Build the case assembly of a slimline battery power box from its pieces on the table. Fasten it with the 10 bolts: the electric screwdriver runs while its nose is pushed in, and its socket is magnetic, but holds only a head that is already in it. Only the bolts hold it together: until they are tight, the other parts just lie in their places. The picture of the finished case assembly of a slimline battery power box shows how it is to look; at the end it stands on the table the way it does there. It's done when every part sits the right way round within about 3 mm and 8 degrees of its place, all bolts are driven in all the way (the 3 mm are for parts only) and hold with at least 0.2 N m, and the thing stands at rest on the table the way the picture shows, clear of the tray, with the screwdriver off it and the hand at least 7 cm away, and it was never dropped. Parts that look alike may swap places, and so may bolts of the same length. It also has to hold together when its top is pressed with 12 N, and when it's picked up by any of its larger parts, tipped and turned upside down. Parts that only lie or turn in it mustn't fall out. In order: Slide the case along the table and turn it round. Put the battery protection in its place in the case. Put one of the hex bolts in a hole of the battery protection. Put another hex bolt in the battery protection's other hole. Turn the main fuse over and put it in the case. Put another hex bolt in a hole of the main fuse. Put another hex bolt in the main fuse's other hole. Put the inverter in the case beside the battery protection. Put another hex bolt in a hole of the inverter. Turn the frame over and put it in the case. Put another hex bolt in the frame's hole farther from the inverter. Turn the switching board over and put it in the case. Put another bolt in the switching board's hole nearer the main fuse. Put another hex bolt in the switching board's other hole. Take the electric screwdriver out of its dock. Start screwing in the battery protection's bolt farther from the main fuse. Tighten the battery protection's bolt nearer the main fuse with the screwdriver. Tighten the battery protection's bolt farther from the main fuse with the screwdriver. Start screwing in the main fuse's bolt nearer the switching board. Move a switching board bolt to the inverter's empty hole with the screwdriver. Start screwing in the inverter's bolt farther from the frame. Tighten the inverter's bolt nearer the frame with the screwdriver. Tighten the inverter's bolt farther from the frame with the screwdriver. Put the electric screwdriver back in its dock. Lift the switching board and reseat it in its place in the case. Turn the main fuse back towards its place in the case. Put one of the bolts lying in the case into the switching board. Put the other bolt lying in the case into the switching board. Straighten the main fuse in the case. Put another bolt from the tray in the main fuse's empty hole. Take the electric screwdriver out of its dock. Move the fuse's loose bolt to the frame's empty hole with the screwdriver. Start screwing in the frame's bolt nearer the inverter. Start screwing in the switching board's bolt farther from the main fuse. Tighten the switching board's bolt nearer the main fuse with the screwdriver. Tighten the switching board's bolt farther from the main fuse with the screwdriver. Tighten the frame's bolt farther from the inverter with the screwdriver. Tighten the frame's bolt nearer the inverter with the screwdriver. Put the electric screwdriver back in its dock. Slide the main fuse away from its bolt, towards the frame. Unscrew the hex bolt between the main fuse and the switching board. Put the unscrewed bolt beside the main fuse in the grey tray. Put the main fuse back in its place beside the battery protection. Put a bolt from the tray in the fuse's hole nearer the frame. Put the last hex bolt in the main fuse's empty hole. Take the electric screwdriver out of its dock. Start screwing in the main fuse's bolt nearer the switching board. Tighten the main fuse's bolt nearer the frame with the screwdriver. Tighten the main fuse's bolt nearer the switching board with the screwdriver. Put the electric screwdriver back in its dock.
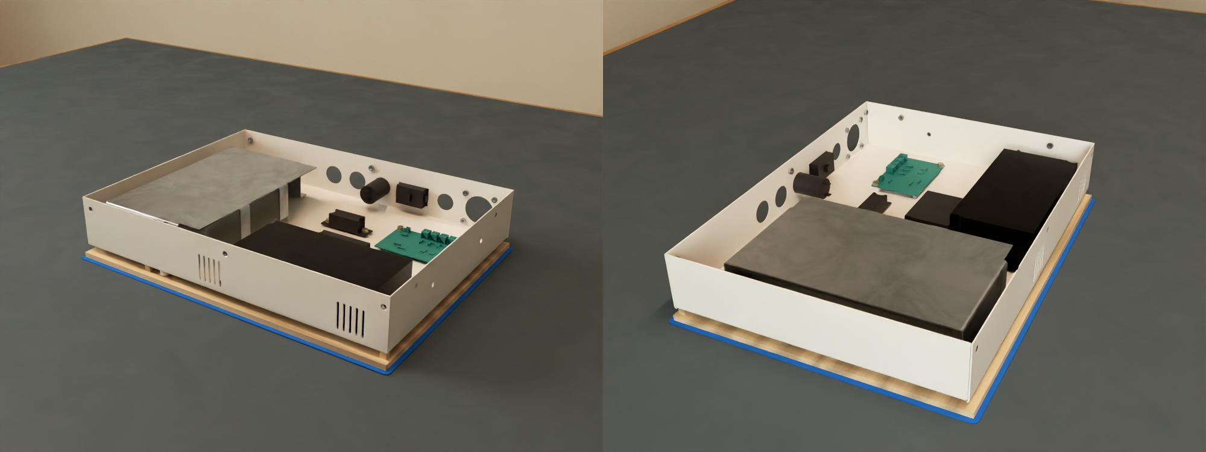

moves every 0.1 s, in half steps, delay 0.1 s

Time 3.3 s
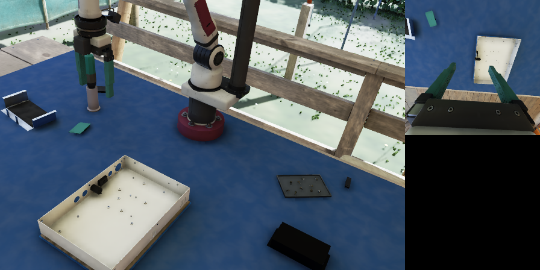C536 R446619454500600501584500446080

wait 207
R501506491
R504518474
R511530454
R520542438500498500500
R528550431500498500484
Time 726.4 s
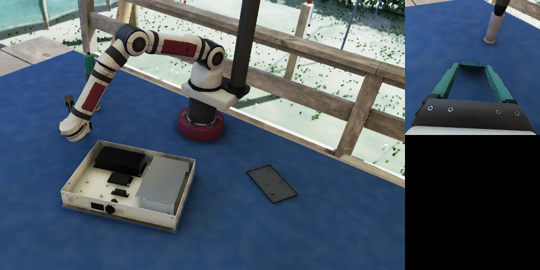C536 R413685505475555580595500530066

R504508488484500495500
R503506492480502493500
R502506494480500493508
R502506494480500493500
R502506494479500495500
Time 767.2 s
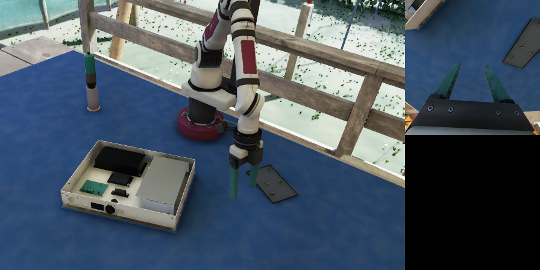C536 R547670426510599490574499567060

R595502547498472496500
R592502554499472494500
R587502561499472494500
R583504566499472494500
R582506567498472496500
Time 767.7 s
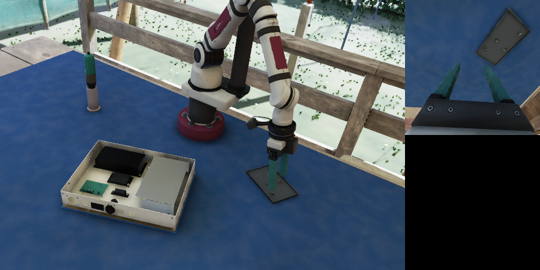C536 R572670440514599491555500583060

R573520566498474496500
R560544561501476496500
R540562544501484496500
R518566523
R501556508501498498500
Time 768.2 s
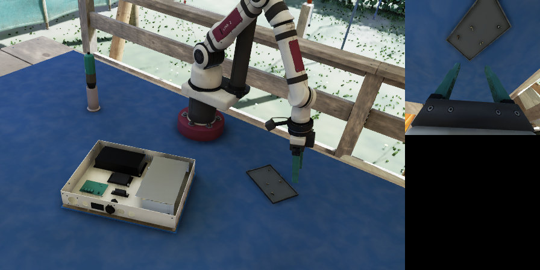C536 R589679455518598493536500593060

R498540503
R497522500
R500510500
hold
R500500500
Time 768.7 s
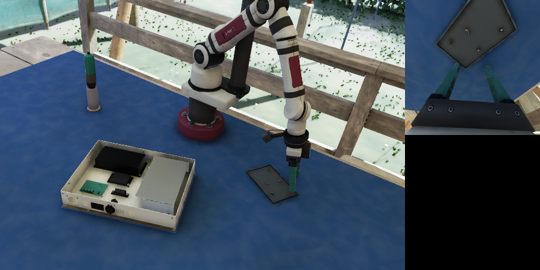C536 R589688457519598493535500594060

hold
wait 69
R496500502504506501500
R488500506513514502500
R476498512522526504500
R468494521530536507488
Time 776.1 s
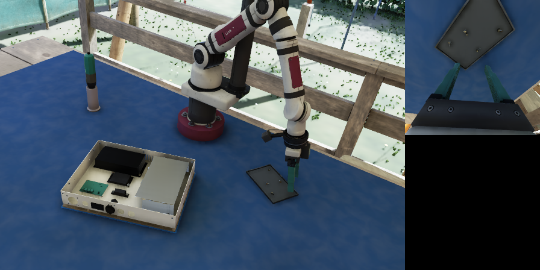C536 R588688457518598497540496592060

R465494524533542509500
R465494524535546510468
R467496525537546510500
R470498528537546510480
R476500527539546511500
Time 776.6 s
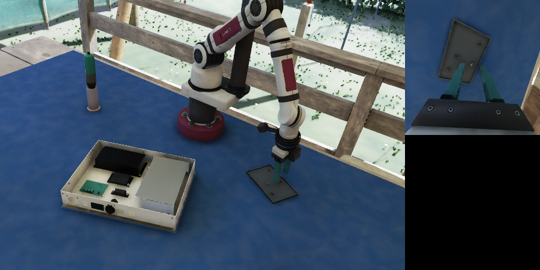C536 R579687463514597520572476565030

R478500526539544511500
R482496524539544511500
R485494524538544513500
R489490522538544513500
R491488519539544511500
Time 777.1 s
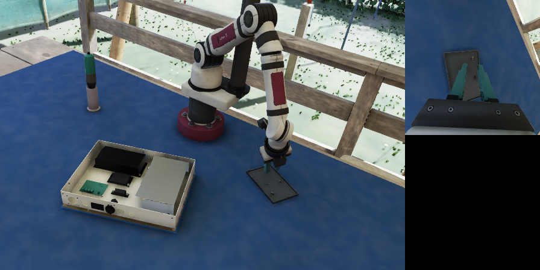C536 R573686470518587546594470518024

R495490514540542509500
R497494510542542511500
R499498509541542512500
R501500506539540511500
R502502501536534509500
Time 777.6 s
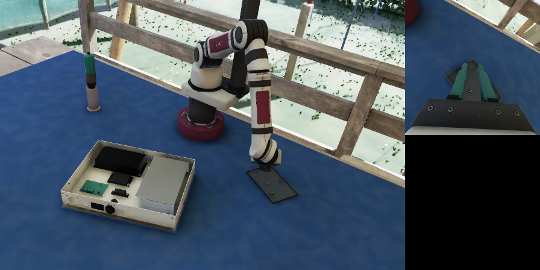C536 R572684474533568565594483470024

R500504500532528506500
R500506500524520505500
R501512498512512504500
R500512500
hold
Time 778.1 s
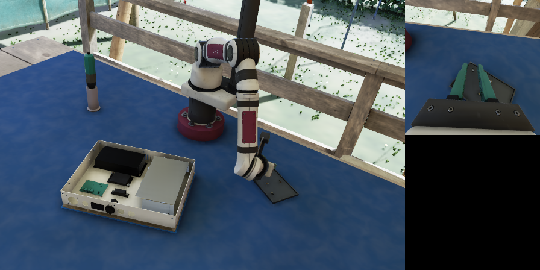C536 R572685474545553572585500447024

R500502500500500500500
hold
hold
hold
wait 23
R500502500500500500490
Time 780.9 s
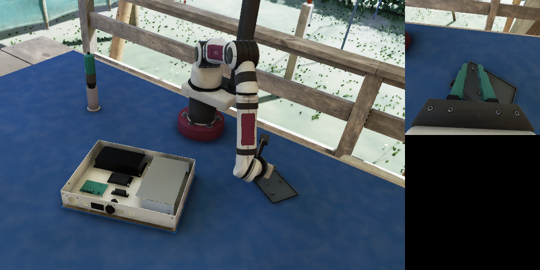C536 R572686474545553572584500446024

R504506501
R506510502501500498500
R505510504
R502510504
R502510504
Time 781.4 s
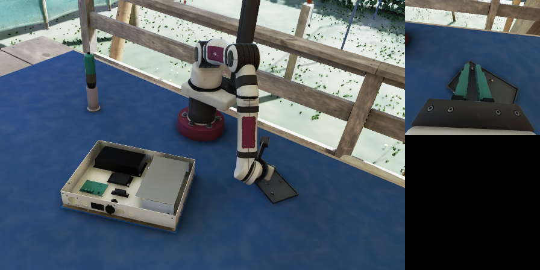C536 R573688475546552572585500447014

R502510504
R504510505
R504508505
R503508502
R503506502
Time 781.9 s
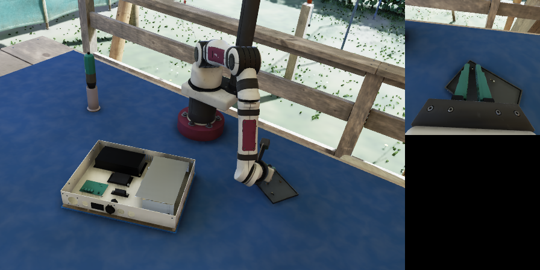C536 R574691476546552572584500447014

R502504501
R500504503
R500504503
R500500500
hold
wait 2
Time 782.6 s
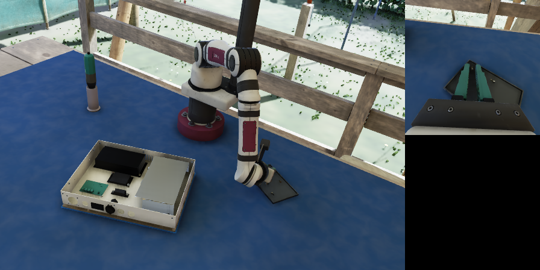C536 R574691476546552572584500446014

hold
hold
hold
hold
hold
R500500500500500500486
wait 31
R500496500
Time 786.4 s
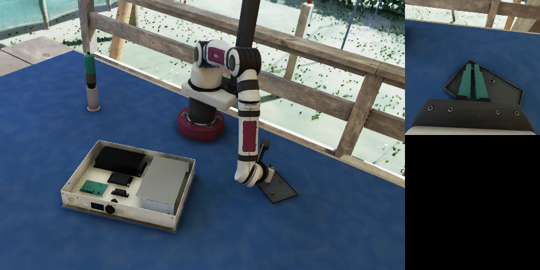C536 R574691476546552572584500446006

R498484499
R495472496499502502500
R481470481497504508500
R464474464495506514500
R446474448495508521500
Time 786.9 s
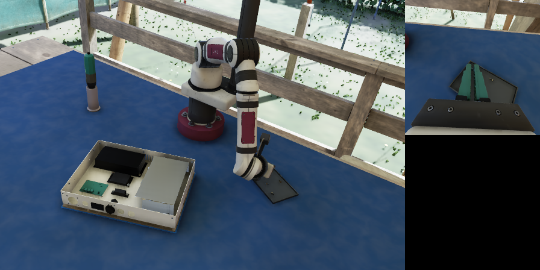C536 R572686473545556570583502444006

R432474443493510527500
R424474442490514530500
R420472444489516532500
R416474446489516532500
R416474449490516530500
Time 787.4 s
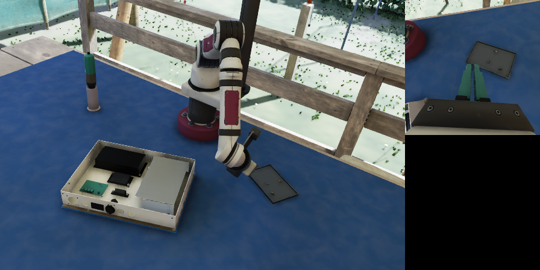C536 R552679458538572559573516433006

R415472453490518530500
R415472458490518530500
R412472458490520530500
R411476460490520530500
R411482465490520530500
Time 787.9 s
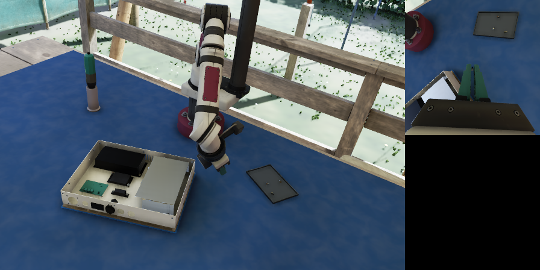C536 R529671446527585546553527420006

R412490471490522530500
R410500471490522530500
R408508470489522529500
R407514472489522529500
R409518476487522528500
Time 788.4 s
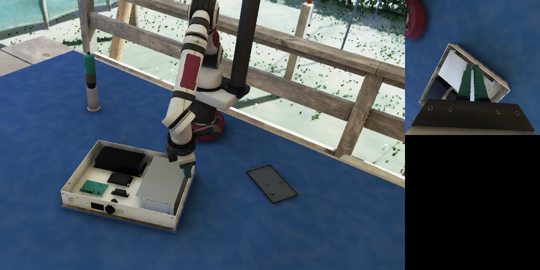C536 R505670438512593534528529409006

R406518476487522528500
R402516478487522528500
R401512480486524527500
R400510482484524525500
R400508482484522525500
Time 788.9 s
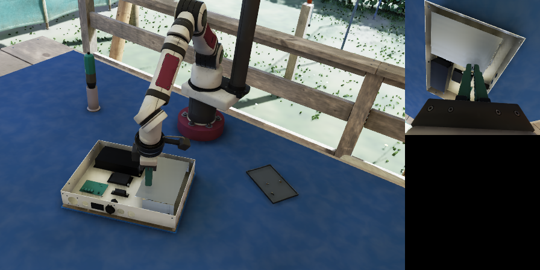C536 R479674432495597522501522402006

R400508482486522527500
R401506483484522525500
R406504486482522524500
R420504491485518521500
R436504496488514516500
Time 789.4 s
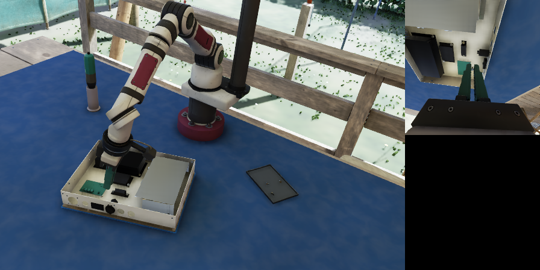C536 R453676428478597511478506403006

R460512498493508510500
R482518497496504505500
R494512498
hold
R500502500
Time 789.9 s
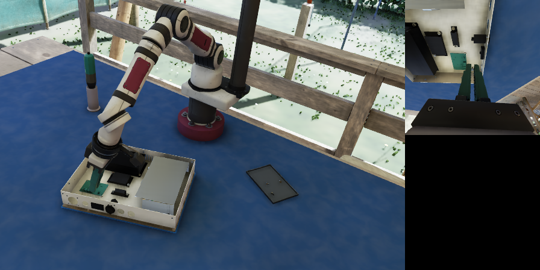C536 R446678428473596508472500404006

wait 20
R502502501
R507512507
R511522513499500502500
R515528516
R517530517497500500500
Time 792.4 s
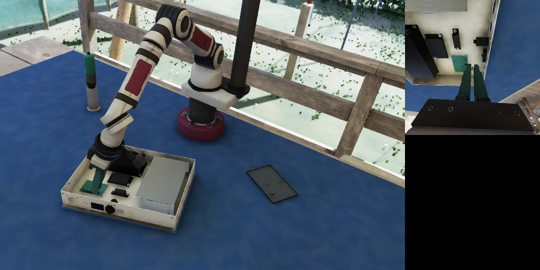C536 R447681429472596507472499404006

R515528516
R511522513
R505512506
hold
hold
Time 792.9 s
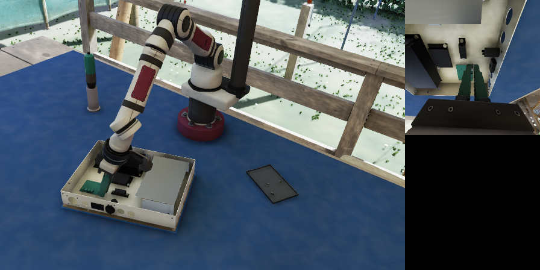C536 R451687433472596506472498404006

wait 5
R499504502
R497506500
R497506500
R500506500
hold
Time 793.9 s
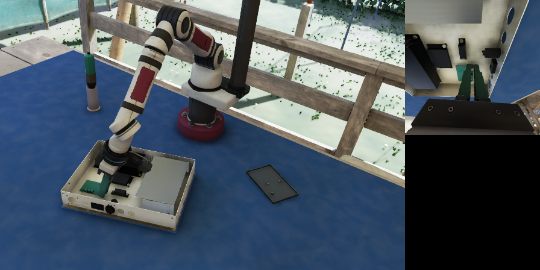C536 R450688433472596506472498404006

R501504498
hold
R498504499
hold
R499504502
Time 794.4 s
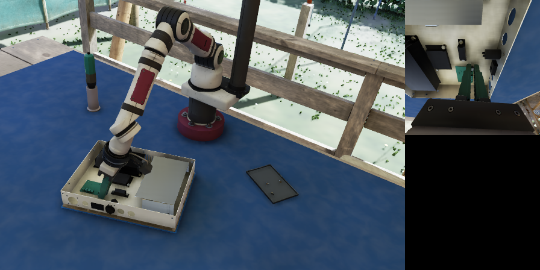C536 R450689433472596506472498404006

hold
R500500500
hold
R500500500
hold
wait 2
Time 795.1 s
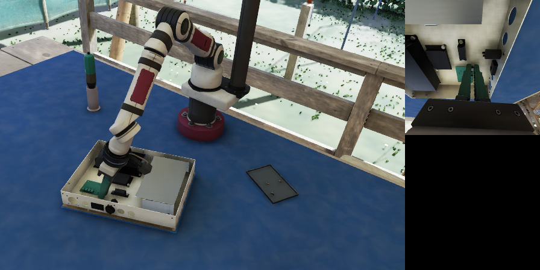C536 R450689433472596506472498404006

hold
hold
hold
hold
hold
R503502500
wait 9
R502502497
hold
hold
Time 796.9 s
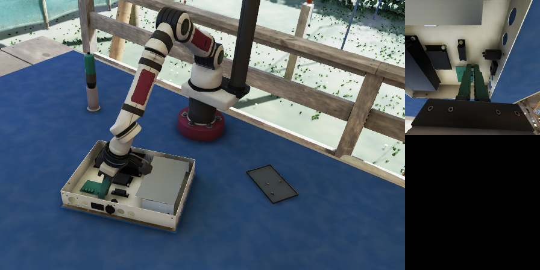C536 R450689433472596507472499404006

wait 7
R500502500
R497502500
hold
R500500500
hold
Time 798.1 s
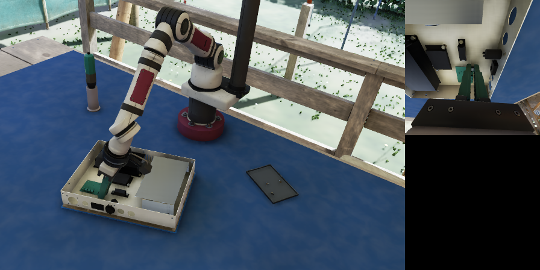C536 R450689433472596506472498404006

R500500500500500500515
R500500500500500500504
hold
hold
hold
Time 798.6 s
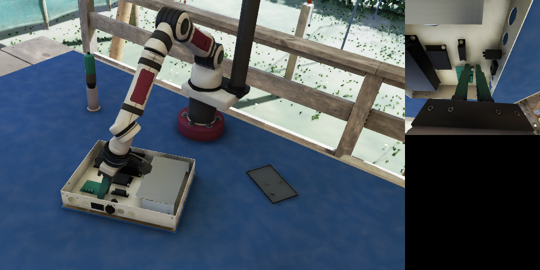C536 R450690433472596506472498404010

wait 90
R500498500
R504486498
R510470497
R525464503504498495500
R541464512508498489500
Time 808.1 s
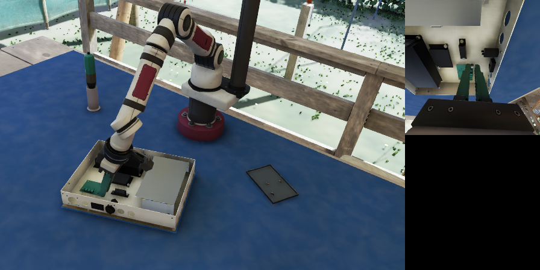C536 R452685432472596506473498404010

R564462521513494482500
R583458526515490476505
R595458529514488471500
R598460532514488468513
R602466532513488465500
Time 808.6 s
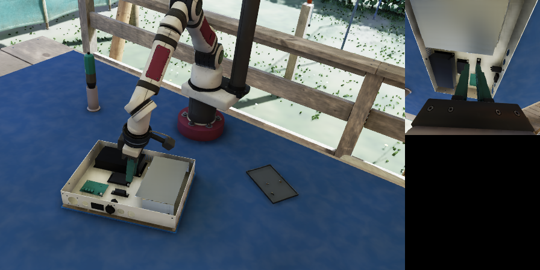C536 R472674439490598515481513403021

R604476531511488464500
R608486529510488463500
R609492527508488461500
R609498527505488462500
R608502529505488462504
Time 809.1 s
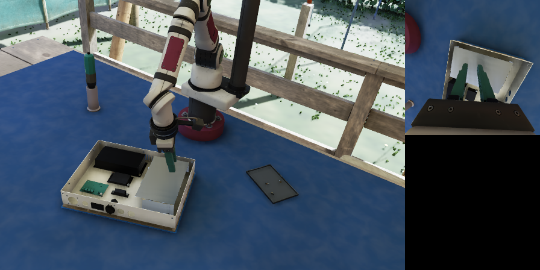C536 R500670446519595523499524403023

R608498529504490461500
R608494529502492460500
R604492526502492460497
R600490526502492460500
R597492523499494460500
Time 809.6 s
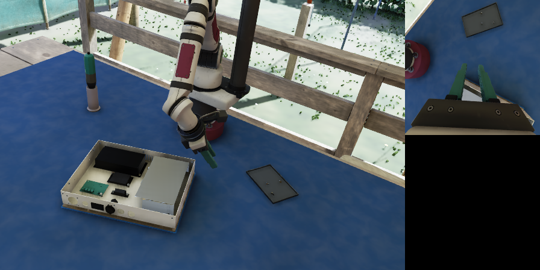C536 R528669454547584529516524404027

R598496522497496460500
R597510516495498459500
R593524511494500461500
R585542505490504463500
R578554502488506469500
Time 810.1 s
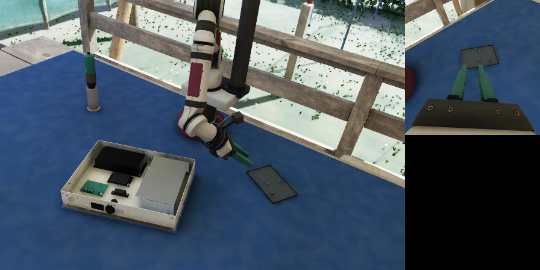C536 R554671459572564528526512404024

R564556504488508476500
R545554506490508483500
R525546503494508491500
R510534503495504496500
R503518502
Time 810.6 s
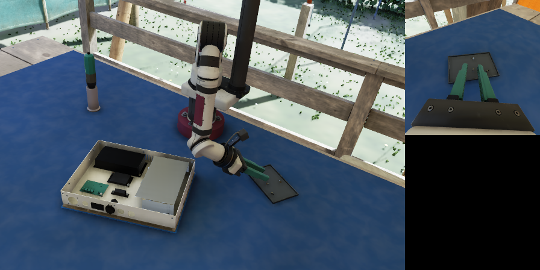C536 R567685460583553519522501402024

R500506500
hold
hold
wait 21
R500500500500500500490
R503504500
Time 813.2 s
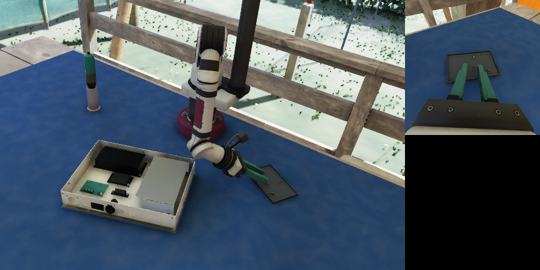C536 R567686460583553519522500402024

R505508496500502500500
R507510497
R507510500
R504510501
R504510501
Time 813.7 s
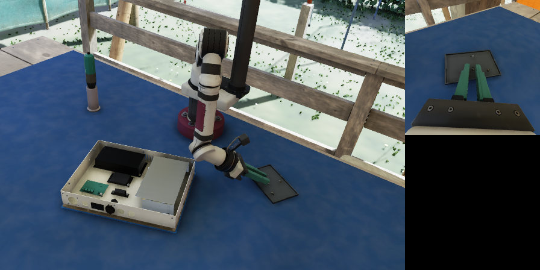C536 R569688459583553518521500402014

R504508501
R504508501
R506508499
R506506499
R504506501
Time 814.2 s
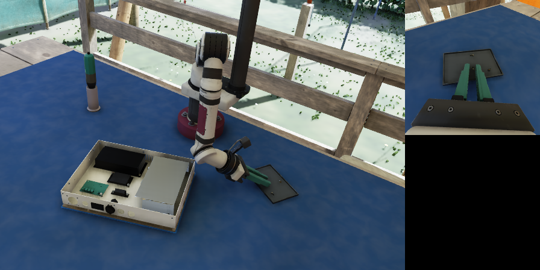C536 R570691459583553518521500402014

hold
R502504501
R503504500
R500500500
hold
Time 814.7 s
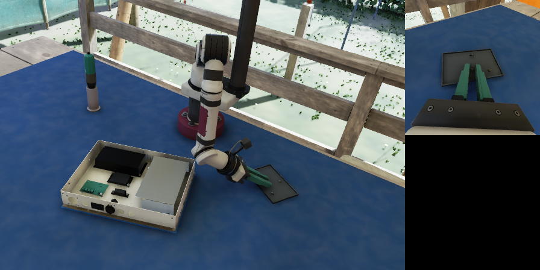C536 R571691459583552518521500402014

hold
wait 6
R500500500500500500486
hold
R500498500
hold
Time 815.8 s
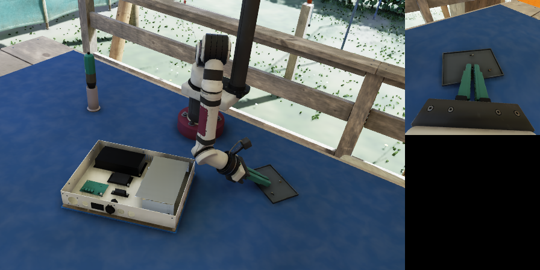C536 R570691460583553518521500402006

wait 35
R500498500
R500486500
R497474498497498500500
R484470488492496501500
R469472478483492503500
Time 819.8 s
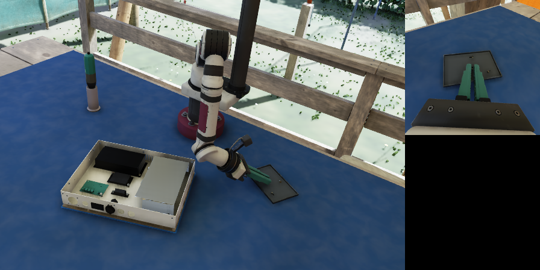C536 R570688459583553518521499402006

R454472469475488504500
R441472462471486506500
R432472461469486509500
R429474461467486511500
R425474463468484514500
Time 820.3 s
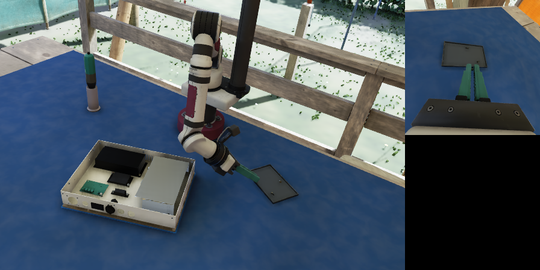C536 R557681451579560513532478408006

R421474462468484516500
R415474463470486518500
R413474466471486519500
R408474470472486522500
R404476475471486523500
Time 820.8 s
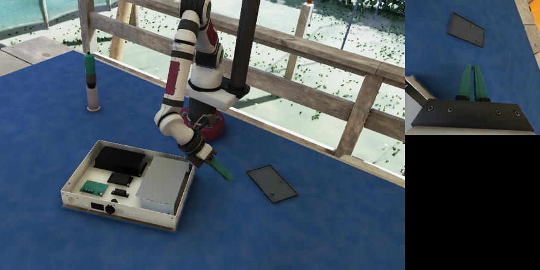C536 R535673441568573503548459422006

R402482478472486524500
R399490479476486527500
R397500482477486528500
R395508485477486528500
R394516490479486529500
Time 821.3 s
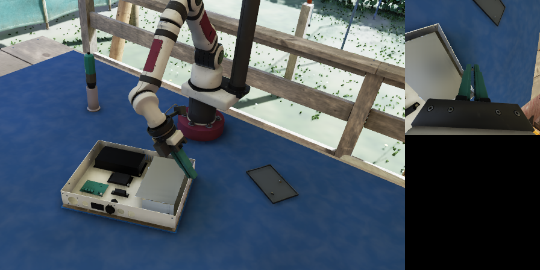C536 R508669436551585492567454441006

R391522490479484529500
R393522491480484530500
R391520493482484531500
R391520497486484532500
R391518500486484532500
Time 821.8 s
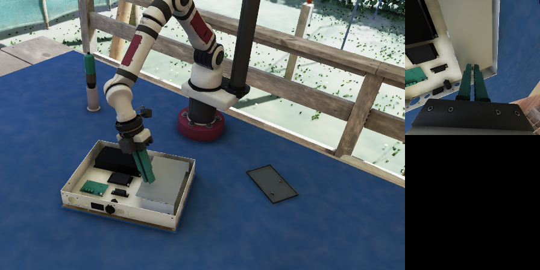C536 R480674433531593481584464460006

R392514503489484532500
R390514509491484533500
R395510515492484531500
R404508519493486530500
R421508517496488526500
